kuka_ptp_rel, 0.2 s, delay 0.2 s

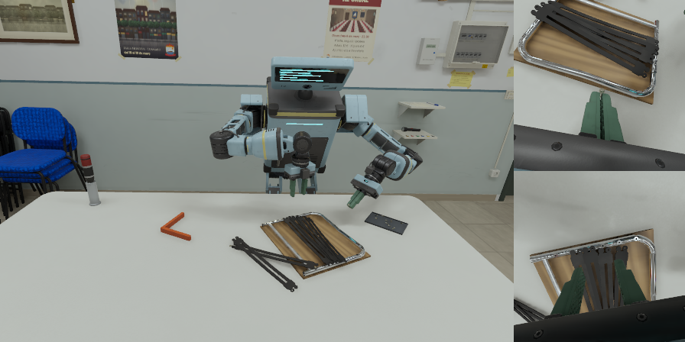R joints 110 23 -81 106 -97 97 -122, 456 -60 129, 0 0 -100, -40 91 0, 40. L joints 61 52 -41 122 -109 57 -11, 488 149 93, 35 -65 -67, -87 -49 2, 2. Torso joints 377. Base. Camera 1504 -263 654, -92 3 -38, 3 100 2

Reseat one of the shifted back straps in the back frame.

R: PTP_REL {A1 0.00, A2 -0.05, A3 -0.01, A4 -0.08, A5 0.00, A6 0.00, A7 -0.03}
L: PTP_REL {A1 -0.01, A2 0.00, A3 0.01, A4 -0.06, A5 0.06, A6 -0.02, A7 -0.07}
L: GRIP(0.0)
SET_base({forward 17.9, left 13.8, turn_left 0.00})
